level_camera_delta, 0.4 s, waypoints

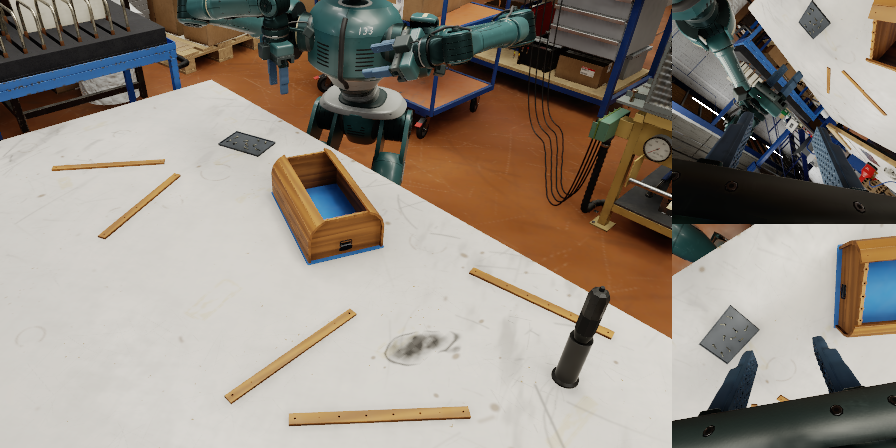R -143 578 1378, 0 100 0, 48 0 -88, 60. L 92 459 1240, -81 33 48, -28 50 -82, 63. Base. Camera 1586, 1 60 80, 100 -1 0

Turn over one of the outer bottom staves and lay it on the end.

R402528496500592500480 L499497493499500497477
